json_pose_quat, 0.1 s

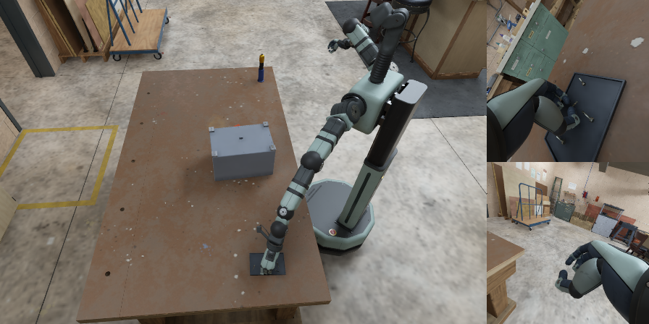R 523 -478 259, 52 27 -81, 68 -71 20, 5, tips 14 26 91, 15 52 92, 5 36 62, -8 34 55. L -2 841 3, 0 0 -100, 31 -95 0, 2, tips 15 -29 90, 15 -50 91, 5 -36 62, -9 -34 56. Base. Camera -266 1296 1251, 43 -51 -75, -76 -65 0
{"right": {"position": [0.523, -0.478, 0.259], "rotation": [0.021, -0.870, -0.383, -0.309], "gripper": 0.005, "thumb": [0.014, 0.026, 0.091], "index": [0.015, 0.052, 0.092], "middle": [0.005, 0.036, 0.062], "ring": [-0.008, 0.034, 0.055]}, "left": {"position": [-0.002, 0.841, 0.003], "rotation": [0.002, 0.988, 0.155, -0.001], "gripper": 0.002, "thumb": [0.015, -0.029, 0.090], "index": [0.015, -0.050, 0.091], "middle": [0.005, -0.036, 0.062], "ring": [-0.009, -0.034, 0.056]}, "base": [0.000, 0.000, 0.000]}

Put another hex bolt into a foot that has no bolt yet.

{"right": {"thumb": [0.015, 0.027, 0.091], "middle": [0.005, 0.036, 0.063]}, "left": {"position": [-0.001, 0.841, -0.001], "rotation": [0.003, 0.987, 0.159, -0.002], "ring": [-0.009, -0.033, 0.055]}}
